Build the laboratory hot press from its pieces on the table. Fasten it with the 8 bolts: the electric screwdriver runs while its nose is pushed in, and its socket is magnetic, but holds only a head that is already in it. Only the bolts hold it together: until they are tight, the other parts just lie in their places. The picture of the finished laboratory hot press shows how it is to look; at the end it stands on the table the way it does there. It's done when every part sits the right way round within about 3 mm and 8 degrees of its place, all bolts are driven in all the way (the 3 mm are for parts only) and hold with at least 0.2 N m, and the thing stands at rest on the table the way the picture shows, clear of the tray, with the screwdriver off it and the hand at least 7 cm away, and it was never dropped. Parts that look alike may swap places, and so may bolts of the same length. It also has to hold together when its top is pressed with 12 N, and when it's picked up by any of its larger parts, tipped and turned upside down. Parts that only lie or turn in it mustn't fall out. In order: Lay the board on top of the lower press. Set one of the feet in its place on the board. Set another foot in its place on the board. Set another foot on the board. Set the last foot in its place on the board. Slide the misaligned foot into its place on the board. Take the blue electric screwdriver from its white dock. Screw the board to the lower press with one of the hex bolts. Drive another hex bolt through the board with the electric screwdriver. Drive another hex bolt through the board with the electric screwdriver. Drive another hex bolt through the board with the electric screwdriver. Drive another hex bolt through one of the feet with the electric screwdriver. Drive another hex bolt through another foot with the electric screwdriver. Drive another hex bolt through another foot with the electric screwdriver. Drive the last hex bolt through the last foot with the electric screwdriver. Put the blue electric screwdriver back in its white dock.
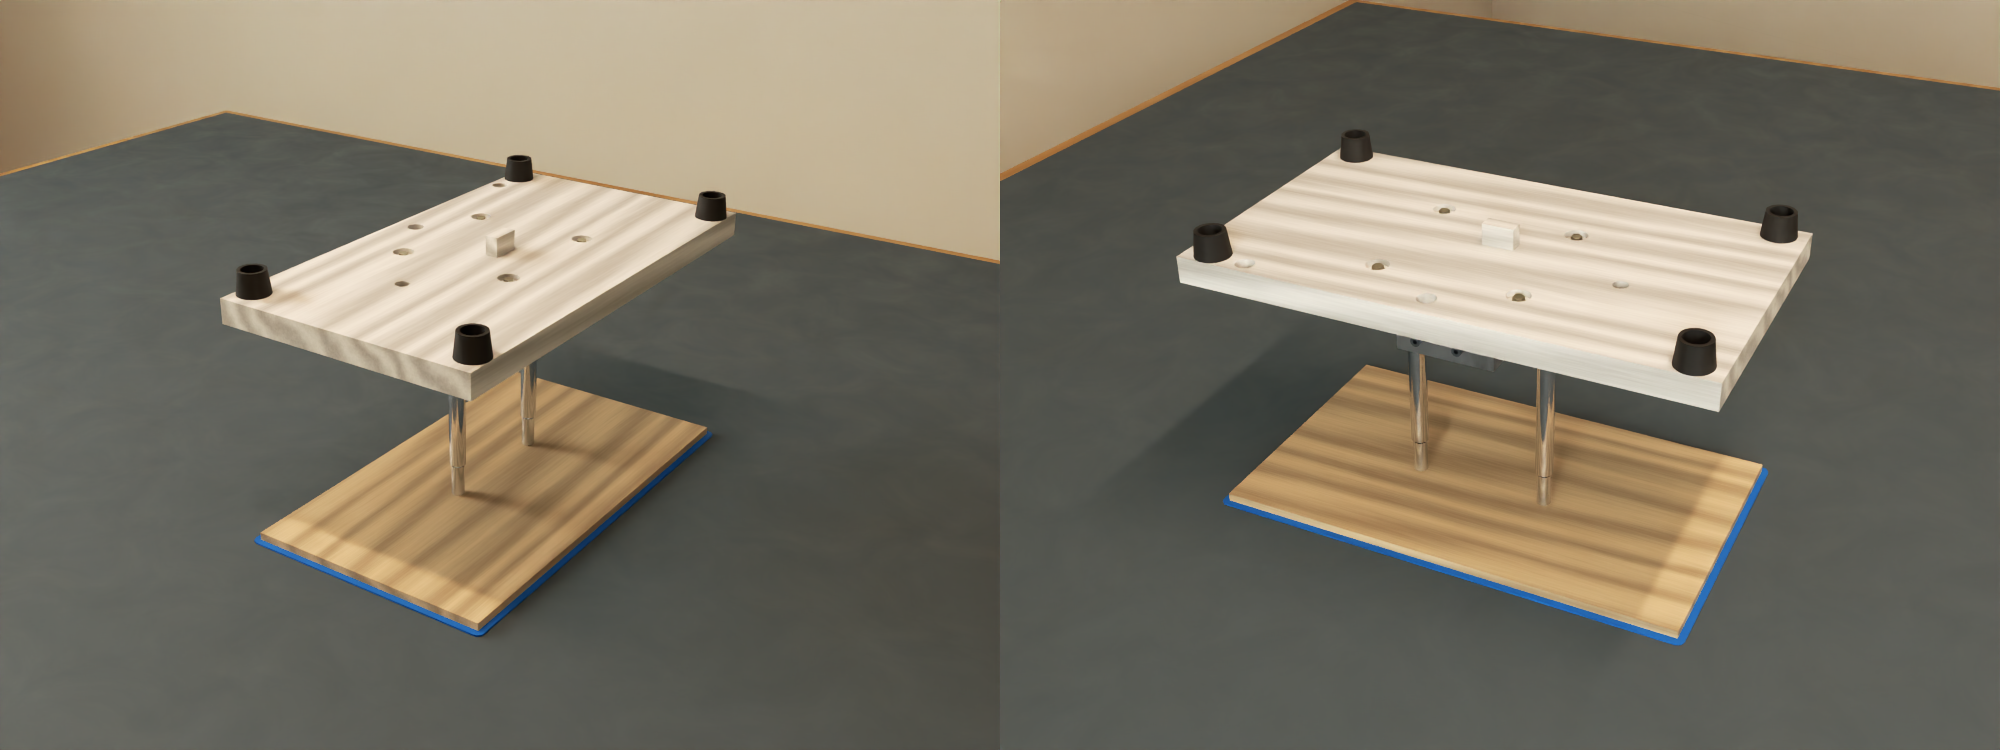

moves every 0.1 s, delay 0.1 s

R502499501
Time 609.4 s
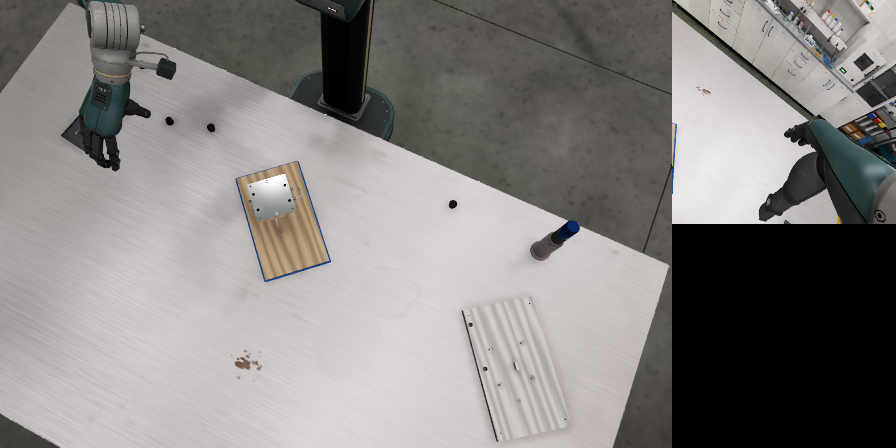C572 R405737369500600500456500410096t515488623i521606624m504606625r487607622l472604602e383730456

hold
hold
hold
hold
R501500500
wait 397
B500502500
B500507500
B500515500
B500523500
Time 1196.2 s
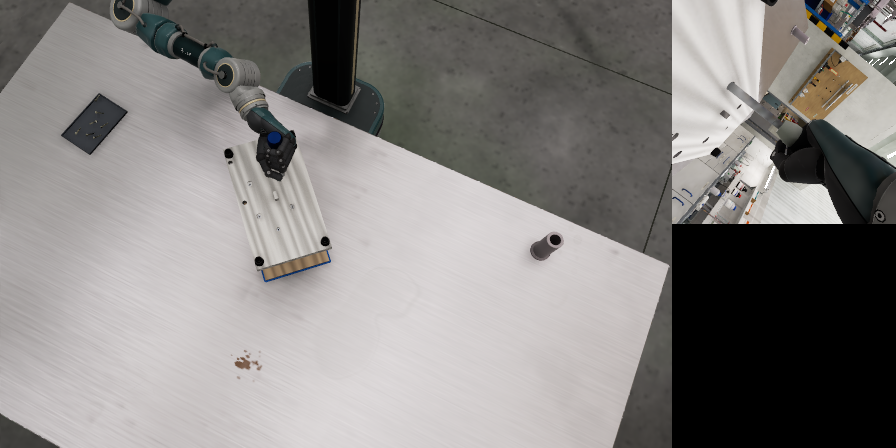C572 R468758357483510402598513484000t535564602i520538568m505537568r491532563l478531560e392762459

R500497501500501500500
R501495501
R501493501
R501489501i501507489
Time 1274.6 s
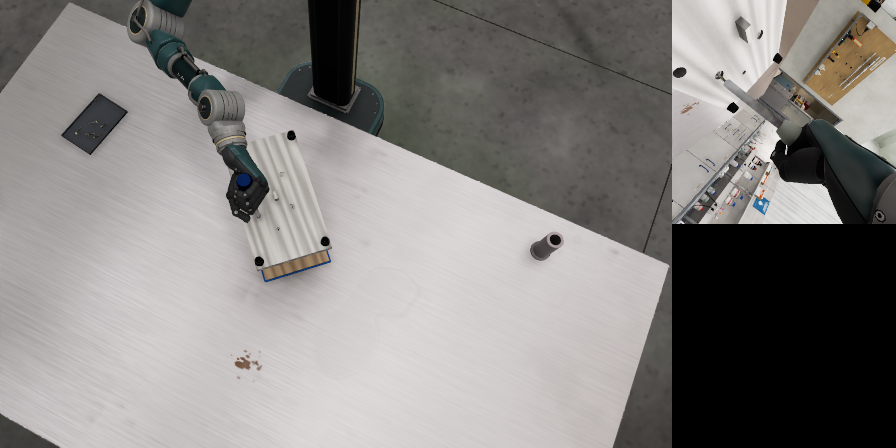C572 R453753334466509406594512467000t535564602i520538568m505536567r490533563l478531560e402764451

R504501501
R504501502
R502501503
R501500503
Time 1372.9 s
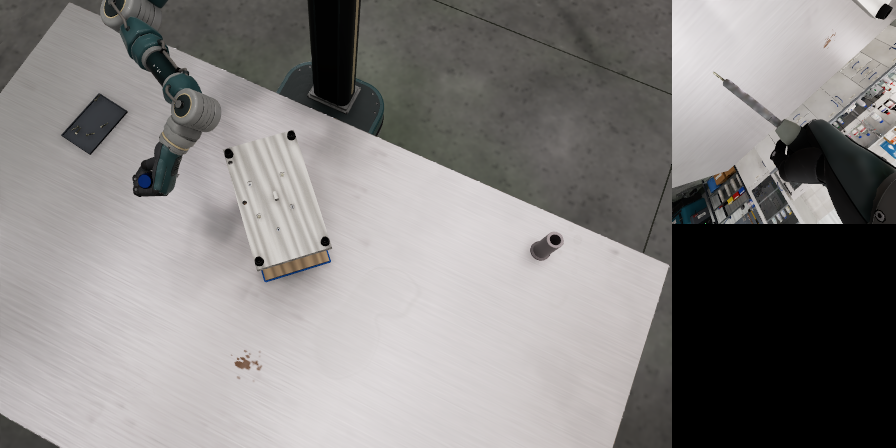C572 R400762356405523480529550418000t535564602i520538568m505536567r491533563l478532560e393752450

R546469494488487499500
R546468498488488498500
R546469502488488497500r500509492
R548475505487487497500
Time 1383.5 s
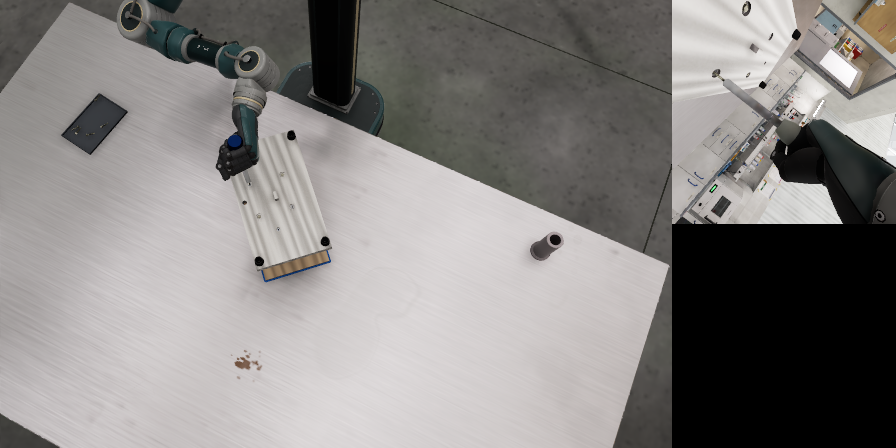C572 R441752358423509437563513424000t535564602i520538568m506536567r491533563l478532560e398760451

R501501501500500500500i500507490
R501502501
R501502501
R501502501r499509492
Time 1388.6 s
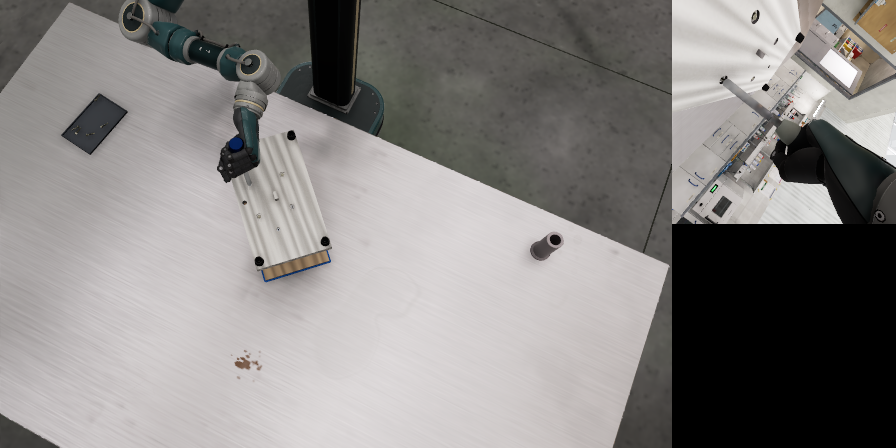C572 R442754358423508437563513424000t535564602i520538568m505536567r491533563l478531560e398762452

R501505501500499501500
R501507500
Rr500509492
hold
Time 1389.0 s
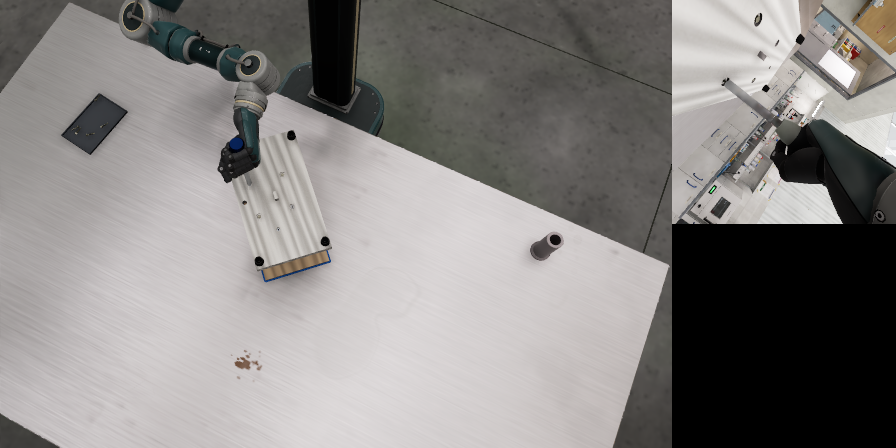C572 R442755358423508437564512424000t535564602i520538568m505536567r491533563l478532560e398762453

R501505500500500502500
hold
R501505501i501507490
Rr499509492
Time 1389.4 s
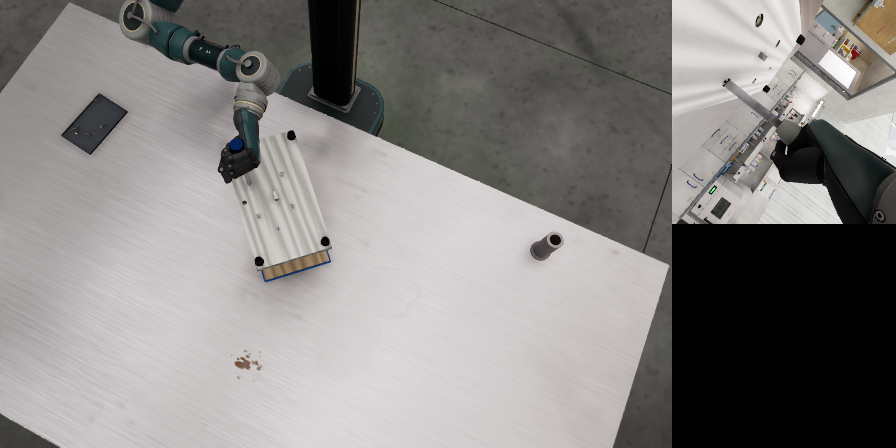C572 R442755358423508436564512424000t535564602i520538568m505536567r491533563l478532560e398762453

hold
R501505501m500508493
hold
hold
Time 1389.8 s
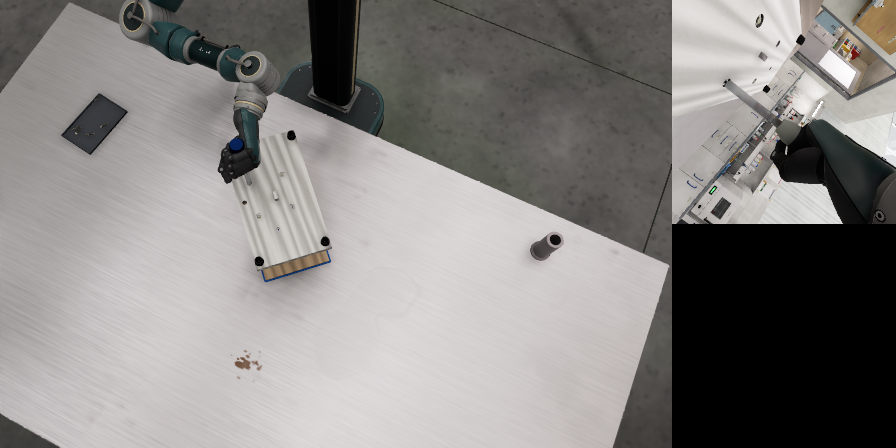C572 R442756358423508436564512424000t535564602i520538568m505536567r491533563l478532560e398762453

R501505501
hold
R501506501
Rr498509492
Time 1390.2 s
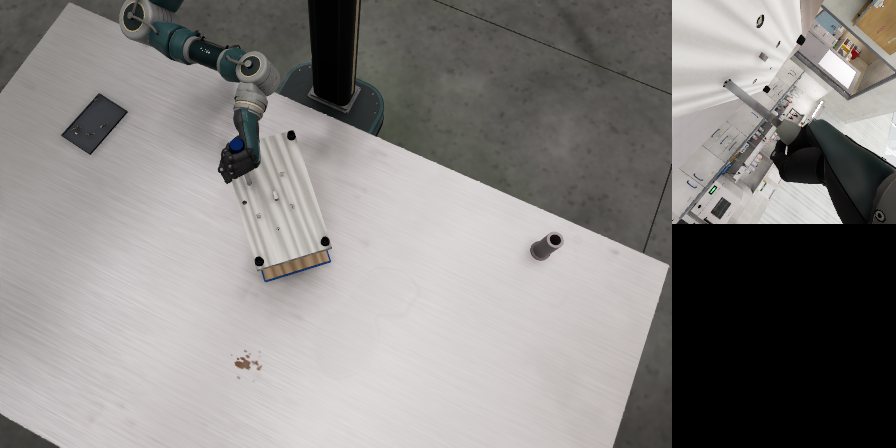C572 R442756358423508436564512424000t535564602i520538568m505536567r491533563l478532560e398762453

hold
hold
hold
hold
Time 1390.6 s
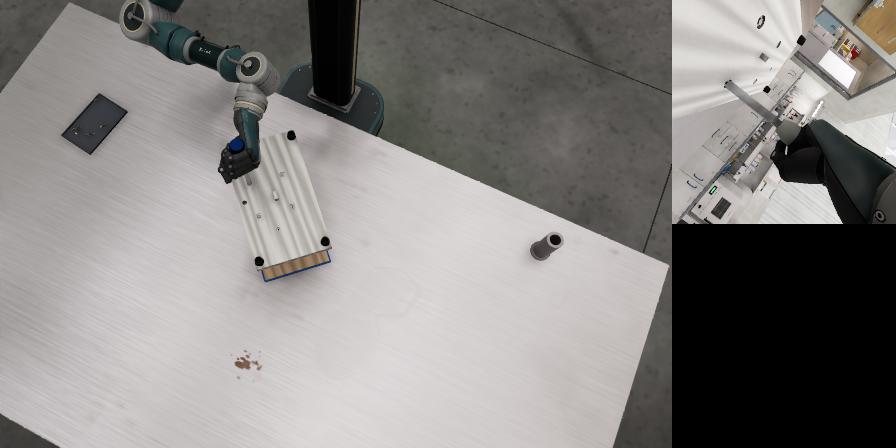C572 R442756358423508436564512424000t535564602i520538568m505536567r490533563l478532560e398762453

R501505501
hold
R501506501
Rr499509492
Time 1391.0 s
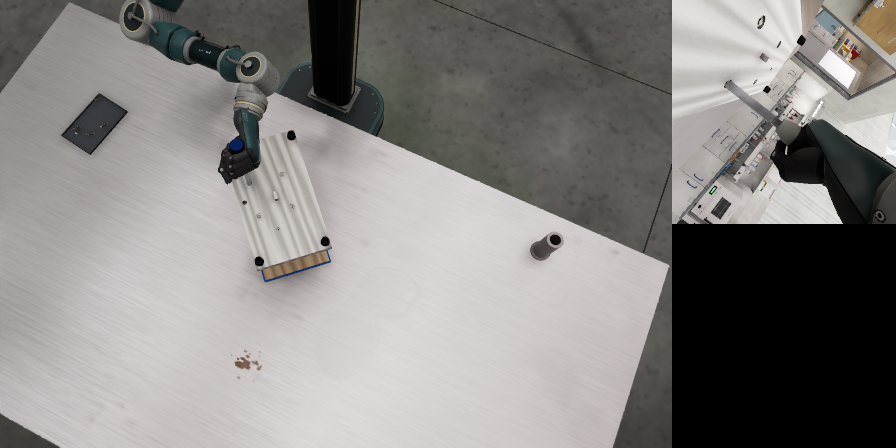C572 R442756358423508436564512424000t535564602i520538568m505536567r490533563l478532560e398763453

hold
hold
hold
Rl499510488
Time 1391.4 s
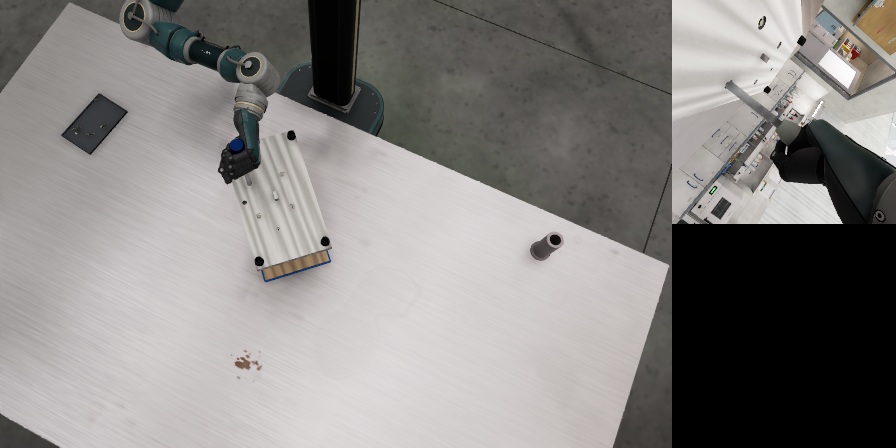C572 R442756358423508436564512424000t535564602i520538568m505536567r490533563l478532560e398763453

Rr500509492
R501506501
hold
hold
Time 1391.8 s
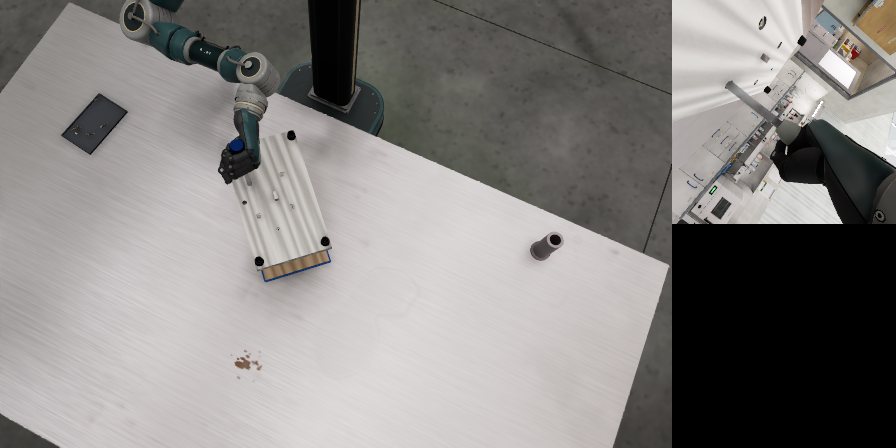C572 R442756358423508436564512424000t535564602i520538568m505536567r491533563l478531560e398763453

hold
hold
hold
hold
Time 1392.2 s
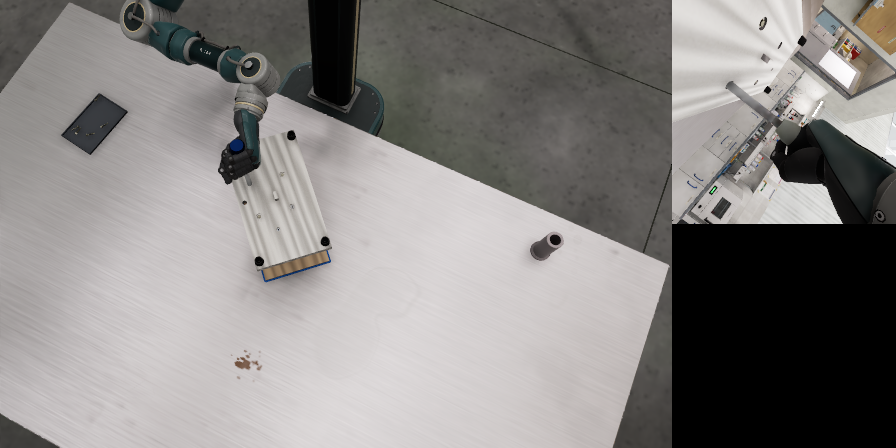C572 R442757358423508437564512424000t535564602i520538568m505536567r491533563l478531560e398763453

R501506501
Rr499509493
hold
Rm501508493
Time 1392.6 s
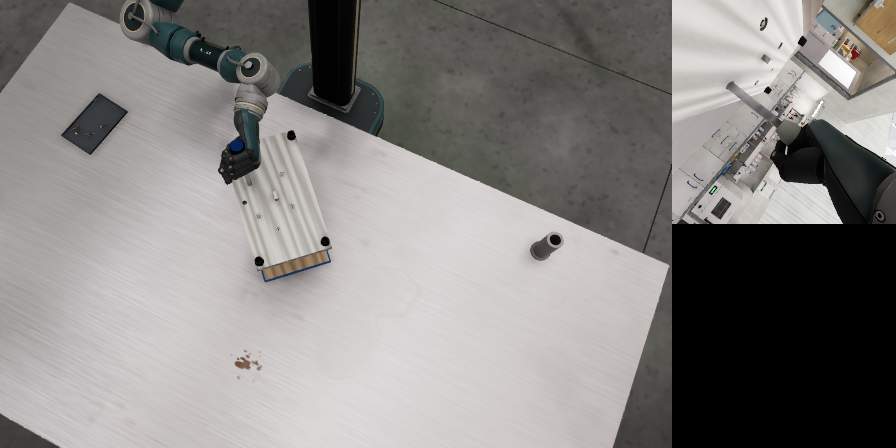C572 R442757358423508437564512424000t535564602i520538568m505536567r491533563l478531560e398763453

hold
hold
hold
R501506501m500508493r498509492
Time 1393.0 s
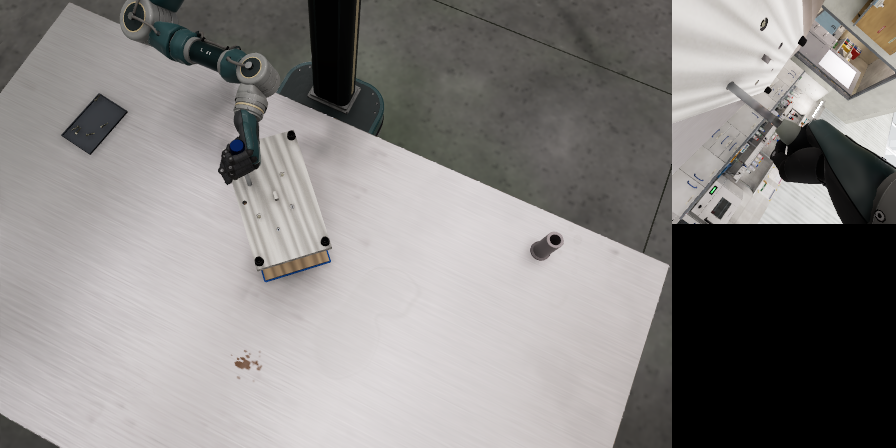C572 R442757358423508437564512424000t535564602i520538568m506536567r491533563l478531560e398763453

hold
Rl500510488
Rm499508493r499509492
hold
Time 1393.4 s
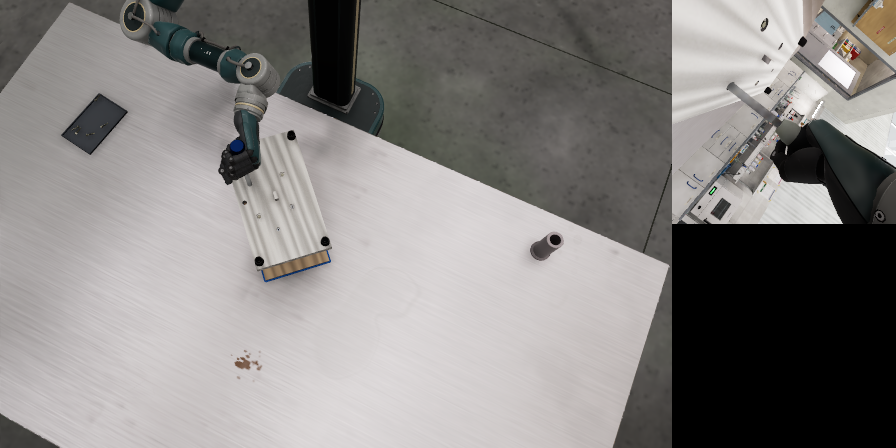C572 R442757358423508436564512424000t535564602i520538568m506536568r490533563l478532560e398763453

hold
hold
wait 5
Rm500508493e568581539
Rr500509492
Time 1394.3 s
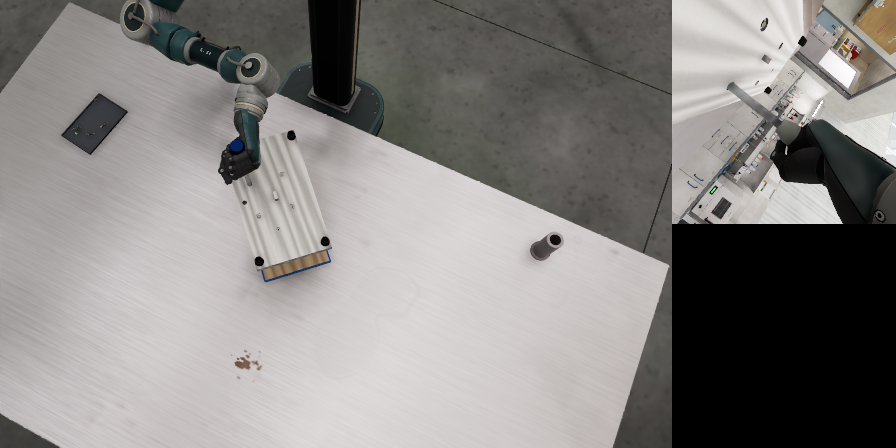C572 R442757358423508436564512424000t535564602i520538568m505536568r490533563l478532560e403769455

R497508502500502502500
hold
R500506501i501506489
hold
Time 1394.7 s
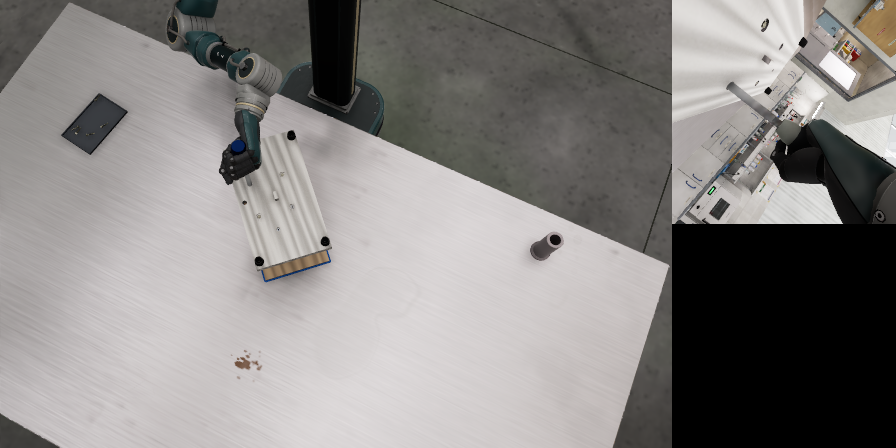C572 R442757358423507436564513424000t535564602i520538568m505537567r491533563l478532560e415783462

hold
hold
hold
Rr499508492
hold
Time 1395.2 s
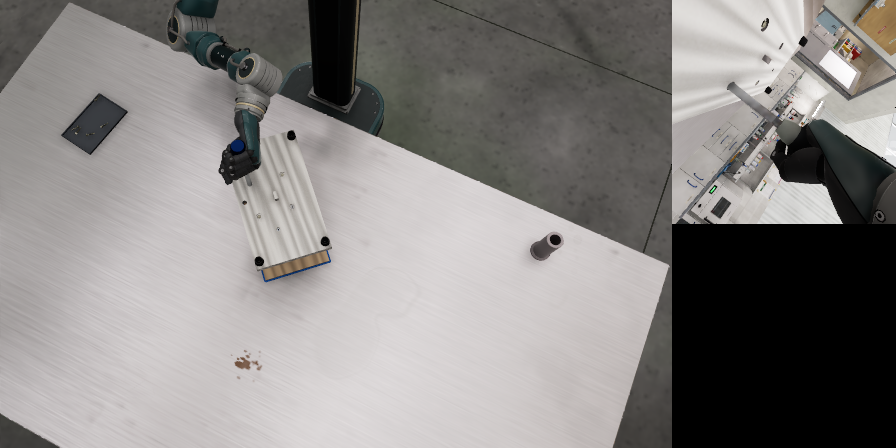C572 R442757358423508437564512424000t535564602i520538567m505537567r491533563l478532560e416783462

hold
hold
hold
hold
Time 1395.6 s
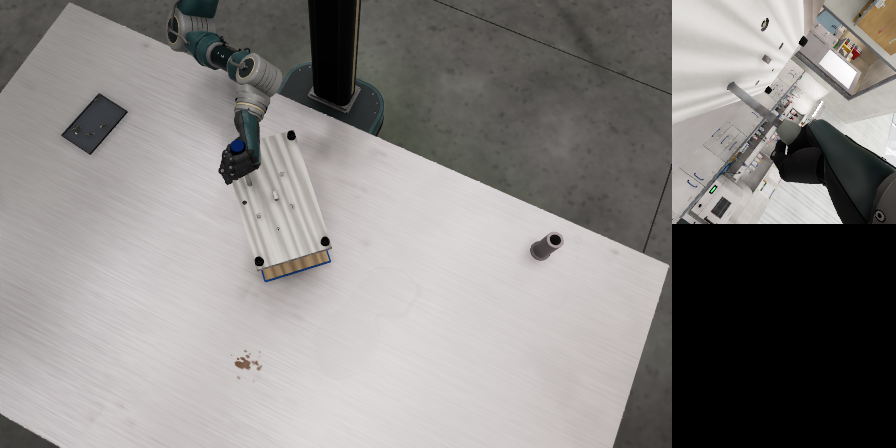C572 R442757358423508437564512424000t535564602i520538567m505537567r491533563l478532560e416783462

hold
Ri500506489
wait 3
Rm500507492
Rl499510487
hold
Rr499509492
hold
Ri501507490m500508493
hold
hold
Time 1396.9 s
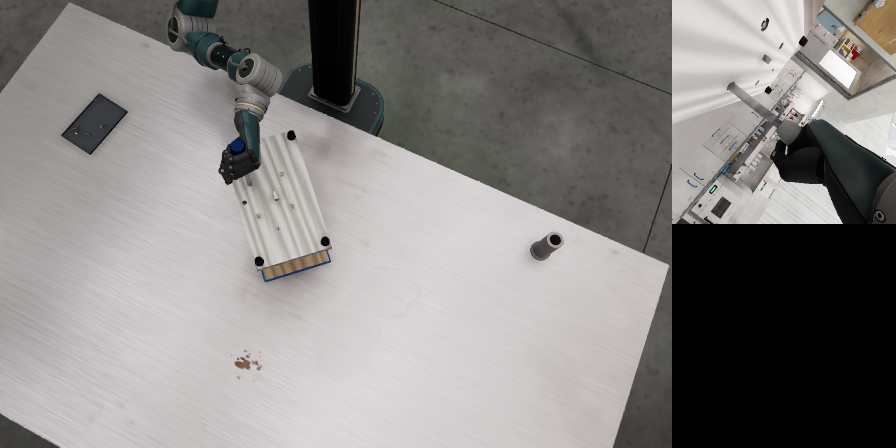C572 R442757358423508437564512424000t535564602i520538567m506536567r491533562l478531560e416783462

Rl500510488
hold
hold
hold
Rm500508494
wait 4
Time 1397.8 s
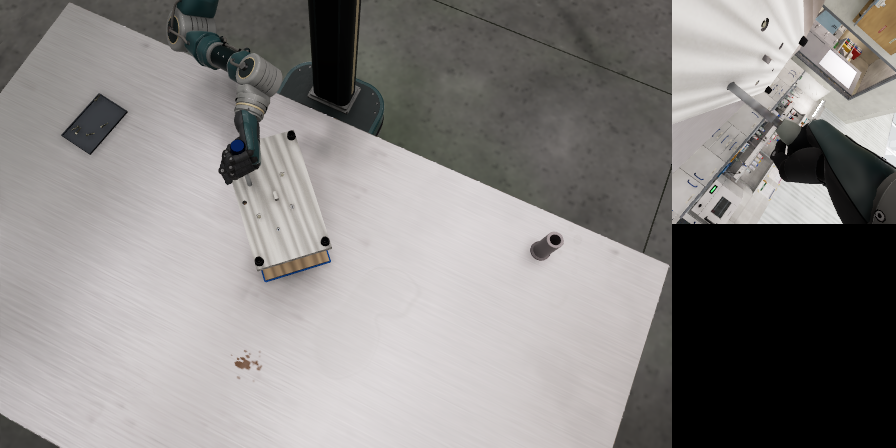C572 R442757358423508437564512424000t535564602i520538567m506537567r491533563l478531560e416783462

hold
R501505501
R501502501501500501500r498509493
R501499500
R501496501m500508493
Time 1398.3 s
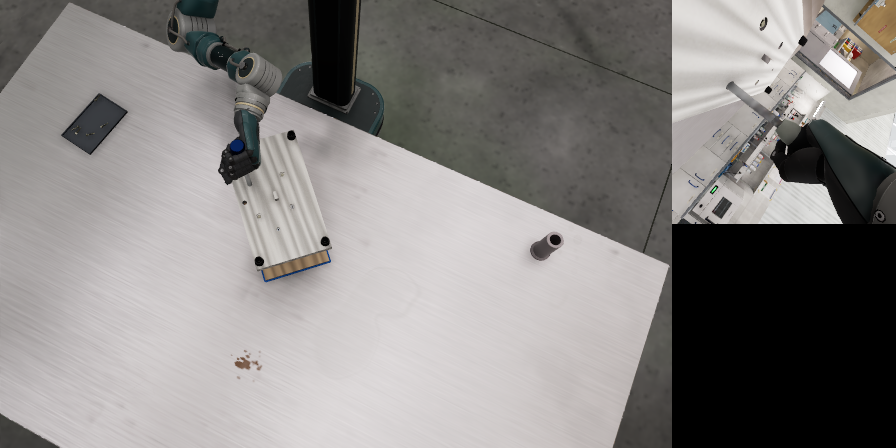C572 R441756358423509437564513424000t535564602i520538567m506537567r490533563l478531560e416783461

R502494502500500501500i500507490
R502492502
R502487502r499509492
R501487502
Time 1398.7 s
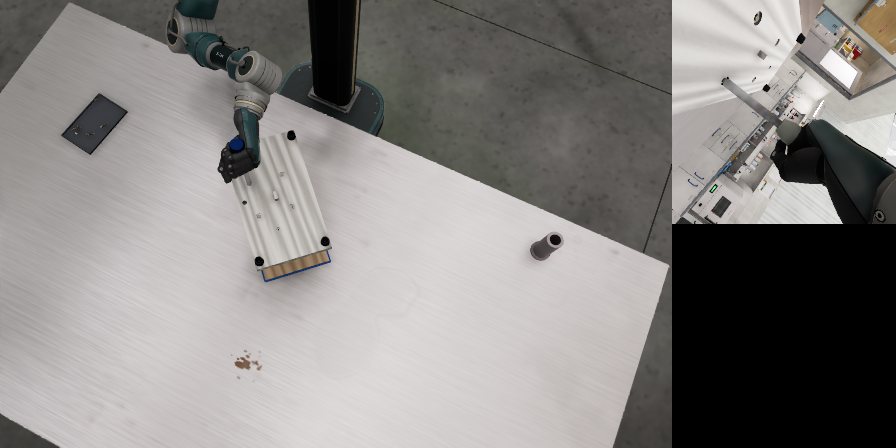C572 R442753359423508437563513424000t535564602i520538567m506537567r490533563l478531560e416782460

R502486501
R502486500
R502487500
R502492500r499509492
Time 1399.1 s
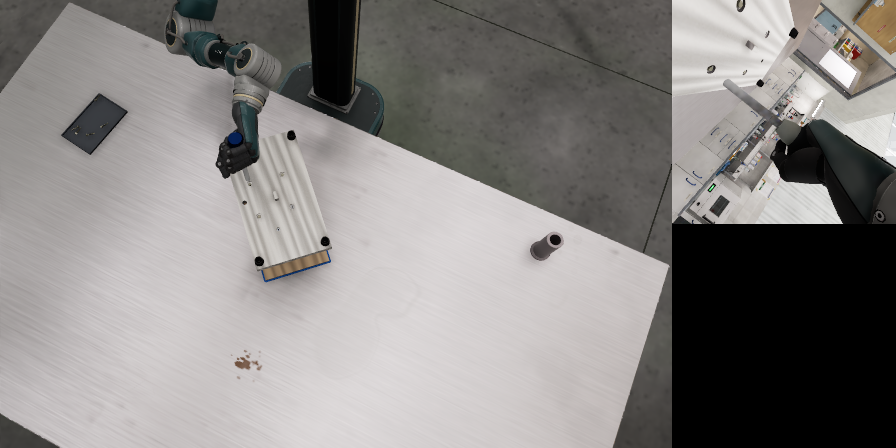C572 R442748358423508437564513424000t535564602i520538567m506537567r490533563l478531560e416780458

hold
Rr500509492
R501500501i501507490
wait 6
Rr499509493
hold
hold
Rr498509492
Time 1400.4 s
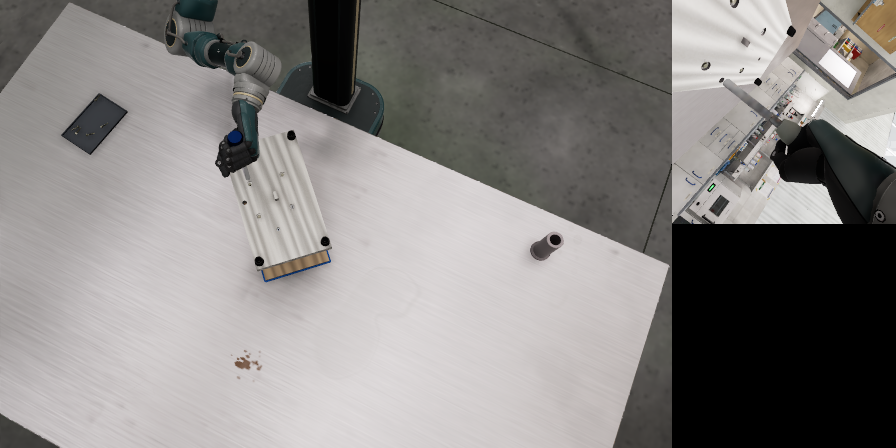C572 R442748358423508437564513424000t535564602i520538568m506537567r490533563l478532560e416779457

Rm499508493
hold
hold
hold
hold
hold
hold
Rm500508493r499509492
hold
hold
hold
hold
hold
hold
Rr500509492
hold
hold
hold
hold
hold
Rm500508493
Rr499509493
hold
hold
Rr498509492
hold
hold
hold
hold
hold
Rl500511488
Ri500507491
Rr499509492
hold
hold
hold
hold
hold
hold
Rl499510488
Ri501507490
Rr500509492
hold
hold
hold
hold
Rr499509492
hold
hold
hold
hold
Rr498509492
hold
hold
hold
hold
hold
hold
hold
Rr499509492
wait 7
Rr500509492
hold
Ri500506490
hold
hold
hold
Rr499509492
hold
hold
hold
hold
Rr498509492
hold
hold
hold
hold
hold
hold
Rr499509492
hold
hold
hold
hold
Ri501506490
hold
hold
Rr500509492
hold
hold
hold
hold
hold
Rr499509492
hold
hold
Rm499508493
hold
Rr498509492
hold
hold
hold
Rm500508493
hold
hold
Ri500507490r499509492
hold
hold
hold
hold
hold
Rm500508493
Rr500509492
hold
hold
hold
hold
hold
Rr499509492
hold
Rl500510487
hold
hold
hold
Rr498509492
hold
Ri501506490
hold
hold
hold
hold
Rl499510488
Rr499509492
hold
hold
hold
hold
Rl500510488
hold
Rr500509492
hold
hold
Rm500508493
hold
hold
hold
Rr499509493
hold
Ri500507490
R498497499502500500500r498509492
R492493495504501500500
R482490491507502501500
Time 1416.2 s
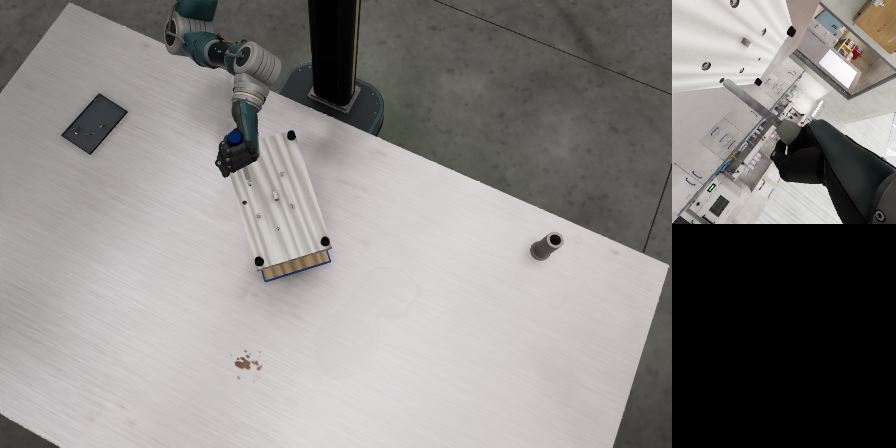C572 R441747358423508437563515424000t535564602i520538567m506537567r491533563l478532560e415778456

R474491488509502502500e485480486
R466498487512503502500e473473488
R459509487514504501500
R456519489514504500500
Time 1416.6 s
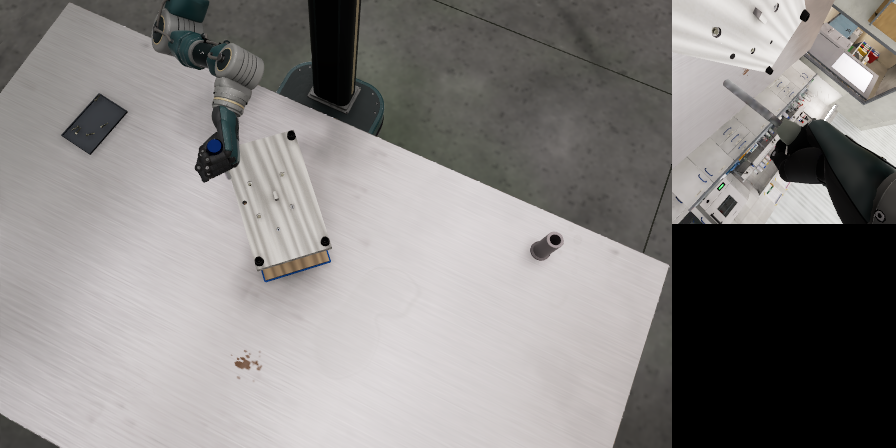C572 R429746353420515442560527424000t535564602i520538567m506537567r490533563l478532560e407769452

R456527493514504500500
R456529495513503499500r499509492
R456530496512503498500e489499508
R456529498512504497500
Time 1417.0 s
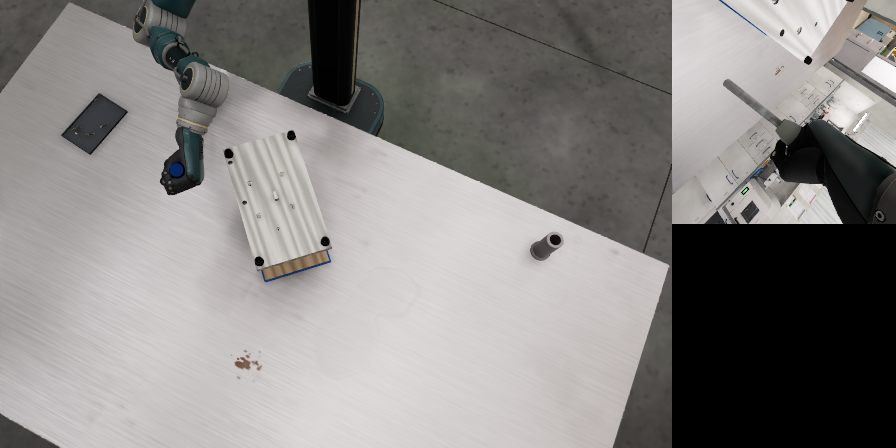C572 R409757350417526450556541428000t535564602i520538567m506537567r490533563l478532560e401767455

R457529500512504497500
R456527504511504496500
R455528507510503495500
R455527509510503494500
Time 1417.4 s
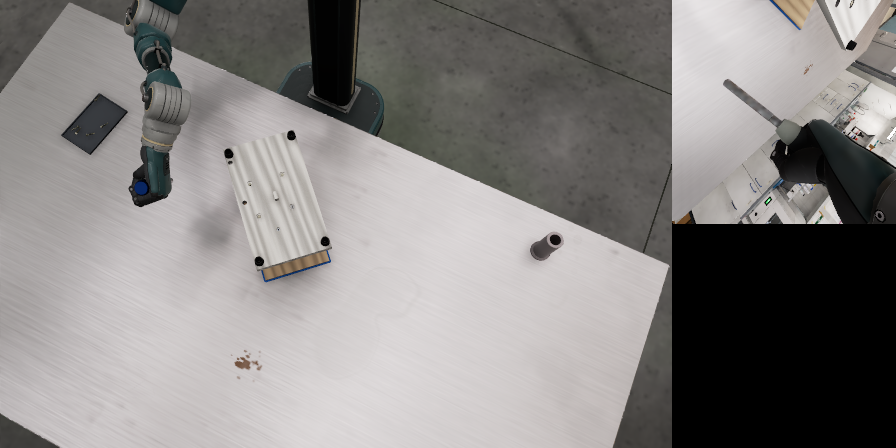C572 R390770351416537460554550432000t535564602i520538567m506537567r490533563l478532560e396766458

R456526511509504493500r500509492
R456524513508505493500
R456525515508504492500
R456525516507504491500
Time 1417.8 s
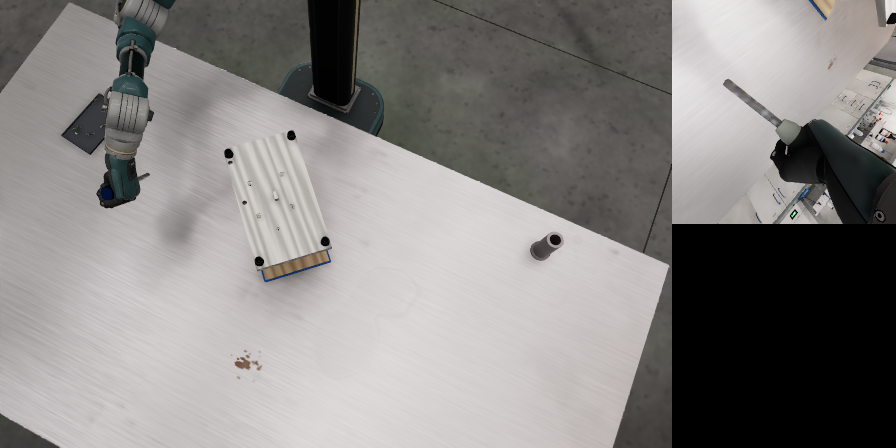C572 R371782356418549471555553435000t535564602i520538567m506537567r491533563l478532560e391764462

R456524518506505490500
R457524520505505490500i501507490l499510488
R457523522505506489500
R458523525503506489500r499509492
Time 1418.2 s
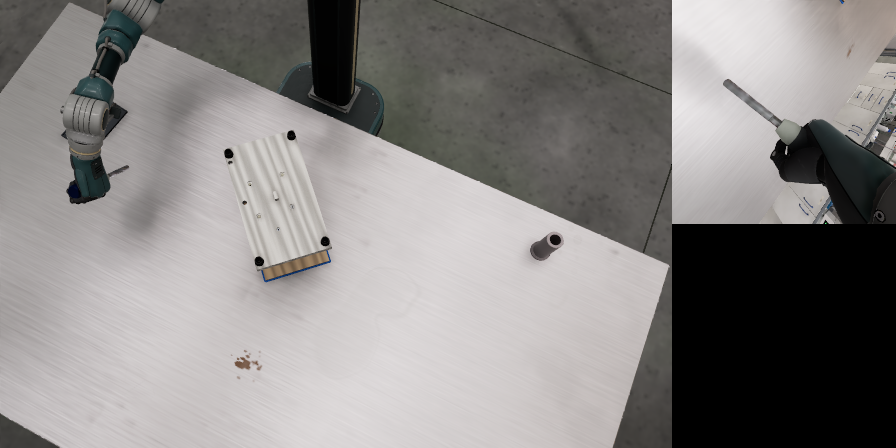C572 R352794364424562481558551436000t535564602i520538567m506537567r491533563l478531560e387762466

R459521527502506488500
R459520530501507487500
R459517531499508487500
R459516533497509487500r498509493
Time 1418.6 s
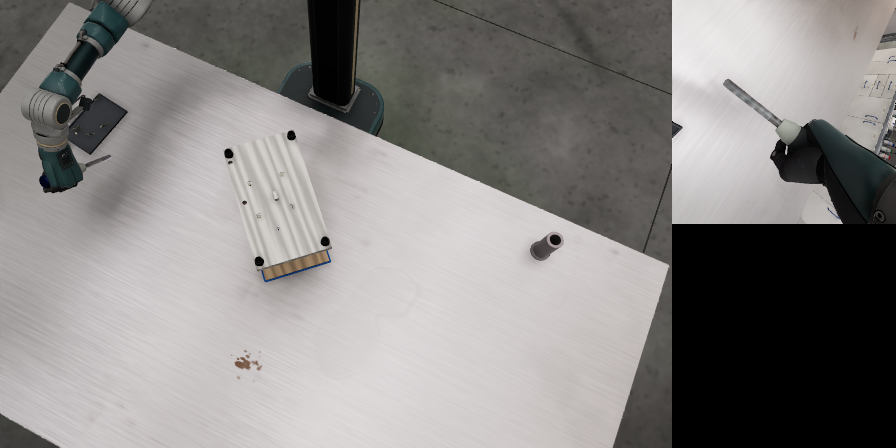C572 R335803376435575489559542431000t535564602i520538567m506537567r491533563l478531560e383760470

R459517535495509486500
R461516536493510487500
R465516537492510487500l500510488
R471516534493510489500
